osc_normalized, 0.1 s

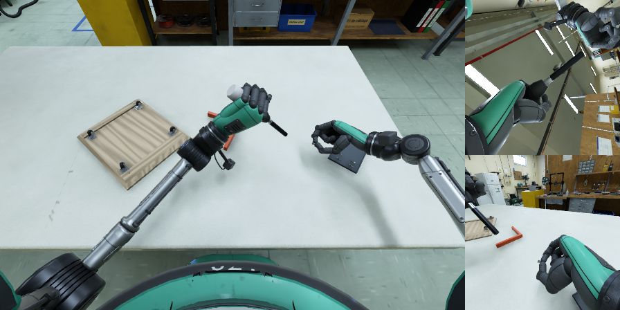R 454 -239 87, 0 67 -74, 97 17 16, 0, tips 18 41 106, 19 53 107, 7 45 63, -10 43 56, -22 42 51. L 495 -66 260, 91 -36 22, 42 74 -53, 0, tips 35 -64 102, 20 -37 68, 6 -36 68, -9 -32 63, -22 -31 61. Base. Head 0 52. Camera 111 0 562, 54 0 -84, 0 -100 0

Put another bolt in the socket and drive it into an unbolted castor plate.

[-0.018, 0.082, 0.029, 0.090, 0.030, -0.068, 1.00, 0.000, 0.000, 0.000, 0.000, 0.000, 0.000, 0.000, 0.000, 0.000, 0.000, 0.000, 0.000, 0.000, 0.000, 0.000, 0.000, -0.006, -0.004, 0.000, 0.000, 0.000, 1.00, 0.000, 0.000, 0.000, 0.000, 0.000, 0.000, 0.000, 0.000, 0.000, 0.000, 0.000, 0.000, 0.000, 0.000, 0.000, 0.000, 0.000, 0.000, 0.000, 0.000]
